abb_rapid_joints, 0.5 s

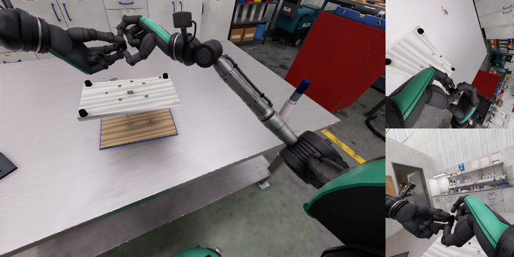R joints 46 37 -26 108 66 -34 38, 604 -53 313, 25 87 -43, 87 0 50, 23, tips 17 21 106, 17 73 107, 6 44 73, -10 40 63, -21 40 57. L joints 63 14 -27 90 69 -78 118, 599 -53 321, 0 -100 0, -50 0 86, 11, tips 16 -36 124, 24 -61 125, 7 -62 125, -10 -43 56, -21 -42 51. Torso joints 206. Base. Head -24 39. Camera 151 -35 493, 59 -32 -74, -40 -91 7
T_ROB_R: MoveAbsJ [46.3,36.6,-25.8,108.0,65.9,-34.2,37.8], vmax, fine, tool0;
T_ROB_R: g_MoveTo 22.6;
T_ROB_R: Set_thumb [16.5,20.8,106.3];
T_ROB_R: Set_index [16.8,73.2,107.3];
T_ROB_R: Set_middle [6.2,43.6,72.7];
T_ROB_R: Set_ring [-9.7,39.9,63.2];
T_ROB_R: Set_little [-21.4,40.0,56.9];
T_ROB_L: MoveAbsJ [63.0,13.9,-27.0,89.5,69.2,-78.0,117.8], vmax, fine, tool0;
T_ROB_L: g_MoveTo 10.7;
T_ROB_L: Set_thumb [15.7,-35.6,123.5];
T_ROB_L: Set_index [24.2,-61.0,125.1];
T_ROB_L: Set_middle [6.5,-61.7,124.9];
T_ROB_L: Set_ring [-10.1,-42.7,55.9];
T_ROB_L: Set_little [-21.4,-42.0,50.6];
Set_torso [206.4];
Set_base [0.0,0.0,0.0];
Set_head [-24.3,39.0];

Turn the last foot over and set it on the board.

T_ROB_R: MoveAbsJ [45.0,40.2,-23.8,107.8,73.2,-33.6,32.5], vmax, fine, tool0;
T_ROB_R: g_MoveTo 23.0;
T_ROB_R: Set_thumb [16.5,21.0,106.3];
T_ROB_R: Set_index [16.5,73.8,107.3];
T_ROB_R: Set_middle [6.2,43.6,74.2];
T_ROB_R: Set_ring [-9.7,40.0,66.0];
T_ROB_R: Set_little [-21.4,39.0,59.7];
T_ROB_L: MoveAbsJ [63.1,13.9,-27.0,89.4,69.5,-78.2,117.5], vmax, fine, tool0;
T_ROB_L: g_MoveTo 0.0;
T_ROB_L: Set_thumb [15.5,-40.7,122.2];
T_ROB_L: Set_index [23.4,-57.6,124.2];
T_ROB_L: Set_middle [6.3,-58.6,123.4];
T_ROB_L: Set_ring [-10.6,-42.2,56.3];
T_ROB_L: Set_little [-21.0,-41.5,51.0];
